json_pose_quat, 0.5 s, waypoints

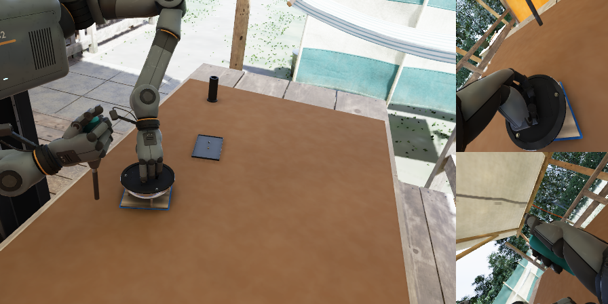R 519 -106 1084, -3 95 31, 98 -3 18, 0, tips 73 92 77, 24 37 87, 6 25 74, -11 22 67. L 502 32 823, 0 0 -100, -74 68 0, 5, tips 17 -30 107, 25 -58 108, 6 -44 69, -13 -41 61. Base. Camera 1046 -617 1478, -35 76 -55, 87 48 10
{"right": {"position": [0.519, -0.106, 1.084], "rotation": [0.523, -0.367, -0.459, -0.618], "gripper": 0.000, "thumb": [0.073, 0.092, 0.077], "index": [0.024, 0.037, 0.087], "middle": [0.006, 0.025, 0.074], "ring": [-0.011, 0.022, 0.067]}, "left": {"position": [0.502, 0.032, 0.823], "rotation": [0.001, -0.402, 0.916, -0.001], "gripper": 0.005, "thumb": [0.017, -0.030, 0.107], "index": [0.025, -0.058, 0.108], "middle": [0.006, -0.044, 0.069], "ring": [-0.013, -0.041, 0.061]}, "base": [0.000, 0.000, 0.000]}

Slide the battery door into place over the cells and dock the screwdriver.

{"right": {"position": [0.519, -0.105, 1.085], "rotation": [0.521, -0.368, -0.462, -0.616], "thumb": [0.067, 0.095, 0.079], "index": [0.024, 0.034, 0.079], "middle": [0.006, 0.026, 0.065], "ring": [-0.012, 0.024, 0.057]}, "left": {"position": [0.502, 0.032, 0.822], "gripper": 0.001, "thumb": [0.018, -0.033, 0.107], "index": [0.025, -0.055, 0.108], "ring": [-0.013, -0.041, 0.062]}}
